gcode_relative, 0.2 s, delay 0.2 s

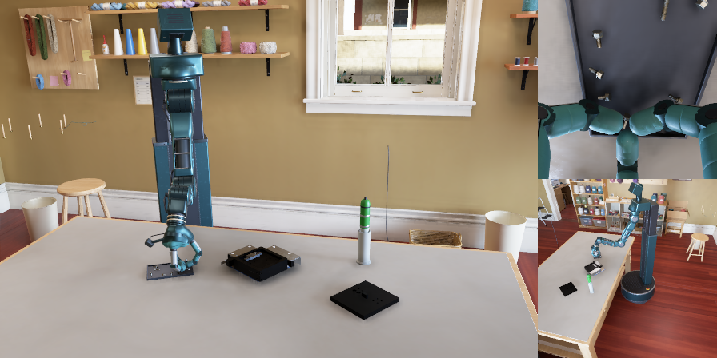R 553 -65 768, 3 14 -99, -85 52 5, 8, tips 0 -13 134, 10 6 134, -10 6 134. Base. Camera 2071 -161 1548, -92 24 -30, 26 97 -3

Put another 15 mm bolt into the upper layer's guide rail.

G91 G1 X-0.4 Y-0.1 Z-0.2 A0.0 B0.0 C0.0 S4.4
M100 (thumb) 0.0 1.8 0.0
M100 (middle) 1.4 -1.1 0.0
